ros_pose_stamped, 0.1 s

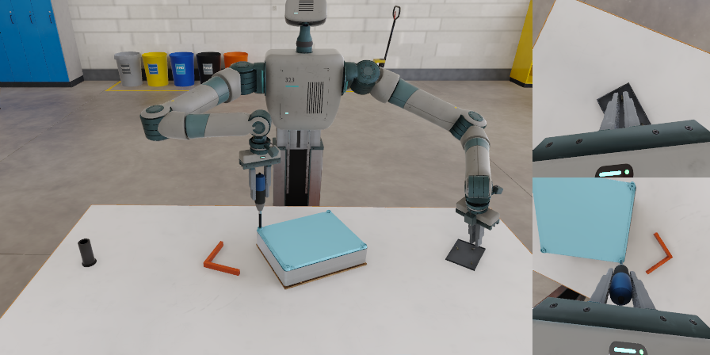R 463 -169 220, -3 -1 -100, 38 -93 0, 37. L 488 598 39, -17 27 -95, 85 52 -1, 10. Base. Camera 1648 -141 896, -89 0 -46, 0 100 -1
right_pose: {position: {x: 0.4625, y: -0.1692, z: 0.2203}, orientation: {x: 0.981, y: 0.193, z: -0.014, w: 0.004}}
right_gripper: {position: 0.0372}
left_pose: {position: {x: 0.4883, y: 0.5983, z: 0.0394}, orientation: {x: -0.484, y: -0.860, z: -0.077, w: 0.144}}
left_gripper: {position: 0.0100}
base: {forward: 0.0000, left: 0.0000, turn_left: 0.000}

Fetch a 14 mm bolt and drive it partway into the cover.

right_pose: {position: {x: 0.4622, y: -0.1694, z: 0.2197}, orientation: {x: 0.981, y: 0.193, z: -0.006, w: 0.003}}
right_gripper: {position: 0.0006}
left_pose: {position: {x: 0.4887, y: 0.5983, z: 0.0391}, orientation: {x: -0.484, y: -0.860, z: -0.077, w: 0.143}}
base: {forward: 0.0000, left: -0.0001, turn_left: 0.001}
